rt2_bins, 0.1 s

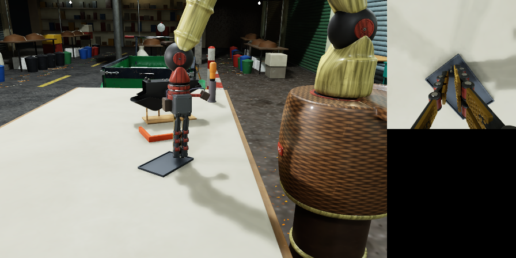R 527 66 34, 0 0 -100, -37 93 0, 12. Base. Camera 461 969 400, 2 -95 -31, -100 -3 1

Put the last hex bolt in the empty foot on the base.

0 128 128 126 128 128 128 232 128 128 128
